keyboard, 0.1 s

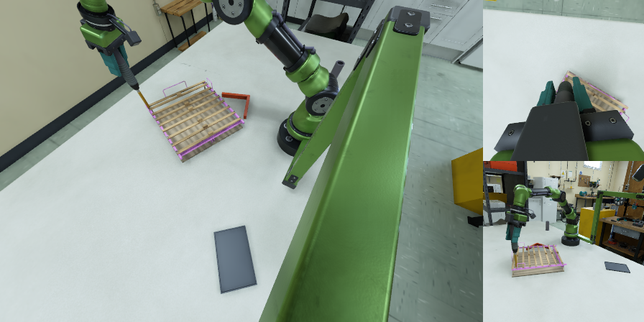R -383 304 500, -31 95 8, 23 -1 97, 35. Camera 528, 0 88 47, 100 0 0

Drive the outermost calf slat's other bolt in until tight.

> r2 x35
